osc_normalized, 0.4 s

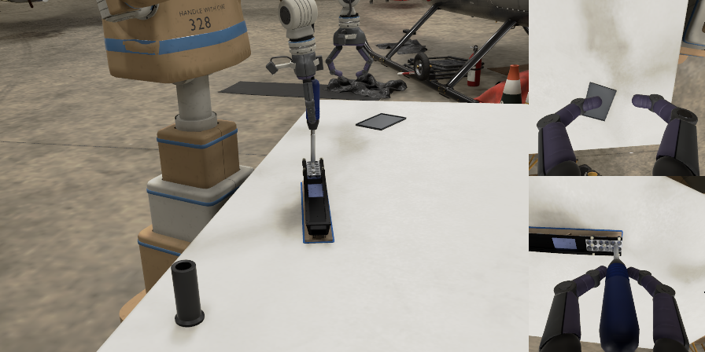R 483 -159 178, 8 6 -99, -49 87 2, 26, tips 0 -21 145, 0 21 146. L 390 258 171, 0 -1 -100, -98 -18 0, 40, tips 0 28 130, 0 -28 131. Base. Camera 1108 -1338 558, -51 78 -37, 85 53 -6

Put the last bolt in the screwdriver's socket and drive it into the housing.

[-0.002, -0.001, -0.023, 0.000, 0.000, 0.000, 0.84, 0.000, 0.070, -0.038, 0.000, -0.094, -0.069, 0.000, 0.000, 0.000, 0.000, 0.000, 0.000, 0.37, 0.000, 0.000, 0.000, 0.000, 0.000, 0.000, 0.000, 0.000, 0.000]
